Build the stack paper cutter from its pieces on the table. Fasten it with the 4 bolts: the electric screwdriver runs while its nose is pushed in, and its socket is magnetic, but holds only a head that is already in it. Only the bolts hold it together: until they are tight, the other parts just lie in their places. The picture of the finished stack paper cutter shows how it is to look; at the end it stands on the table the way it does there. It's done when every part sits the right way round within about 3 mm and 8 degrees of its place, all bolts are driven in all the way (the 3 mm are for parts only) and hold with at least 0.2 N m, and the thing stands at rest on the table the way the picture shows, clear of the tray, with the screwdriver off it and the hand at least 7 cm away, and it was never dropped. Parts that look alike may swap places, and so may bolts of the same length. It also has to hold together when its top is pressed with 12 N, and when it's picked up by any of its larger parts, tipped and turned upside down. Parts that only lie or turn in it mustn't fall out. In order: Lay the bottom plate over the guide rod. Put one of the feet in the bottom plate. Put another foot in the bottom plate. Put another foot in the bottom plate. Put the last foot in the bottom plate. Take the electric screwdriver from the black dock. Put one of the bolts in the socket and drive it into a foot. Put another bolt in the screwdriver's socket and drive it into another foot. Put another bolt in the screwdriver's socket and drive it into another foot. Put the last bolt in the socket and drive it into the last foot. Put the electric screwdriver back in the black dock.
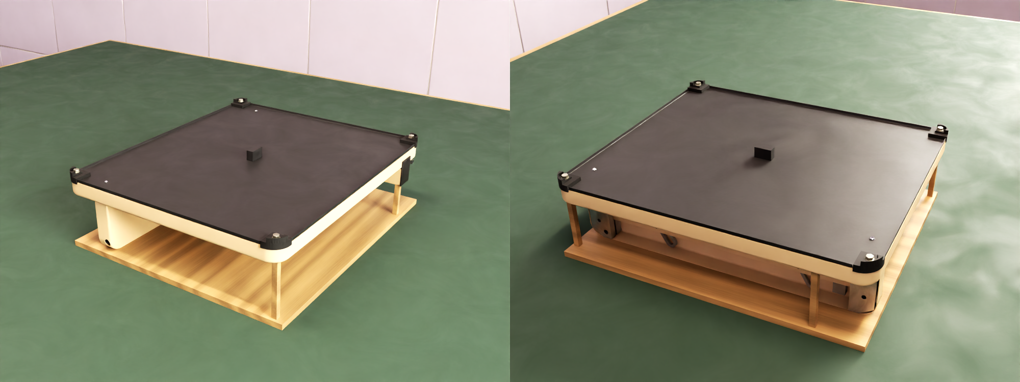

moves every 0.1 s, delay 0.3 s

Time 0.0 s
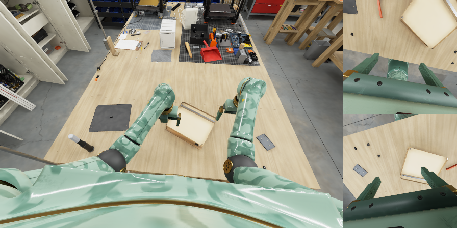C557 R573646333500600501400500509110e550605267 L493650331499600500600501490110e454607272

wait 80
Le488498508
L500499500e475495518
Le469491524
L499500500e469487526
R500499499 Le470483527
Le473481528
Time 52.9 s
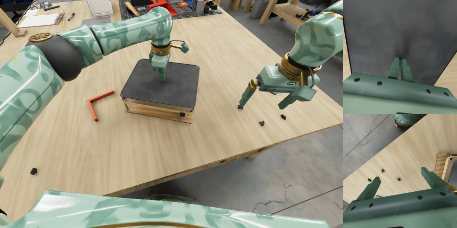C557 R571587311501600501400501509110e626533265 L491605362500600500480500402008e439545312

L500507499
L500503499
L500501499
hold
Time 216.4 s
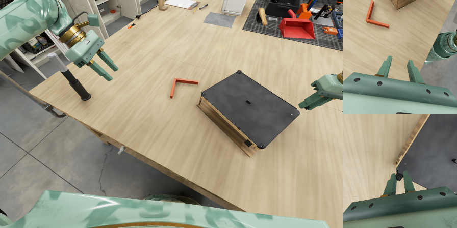C557 R626606321489599505402488515020e631558248 L449582344549587492483500401043e384547288

R500507500
R501505500501500500507
hold
R500500499
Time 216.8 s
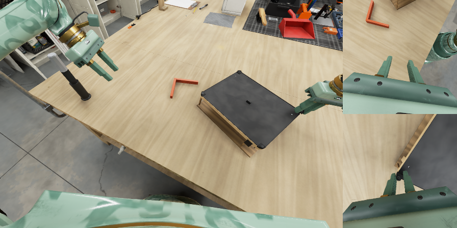C557 R626611321490599506402489515020e631560247 L449582344549587492483500401043e384547288

hold
hold
R499499500499500498500
R499499500498500497500
R498498500497500495500
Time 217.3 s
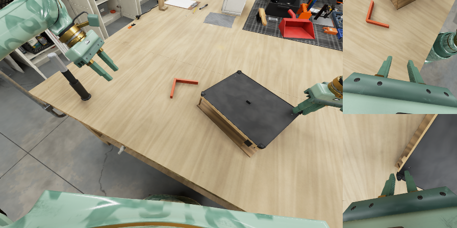C557 R626612321490599507402489515027e631560247 L449582344549587492483500401043e384547288

R498498500497500493500
R498498500497501494500
R498498501498500496500
R498499501499500498500
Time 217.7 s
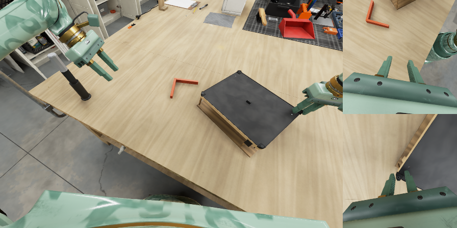C557 R626612321495600503401495515027e630560249 L449582344549587492483500401043e384547288

R497499500
R498500500
R499500501
R499500499
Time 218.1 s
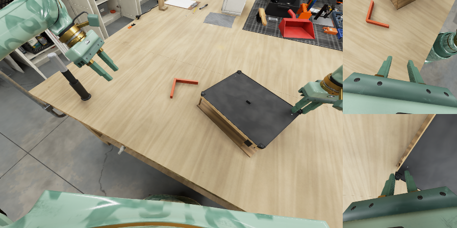C557 R625611322501600501401501516027e630559251 L448582344549587492483500401043e383547288

R498499497
R498499498
R499499501
hold
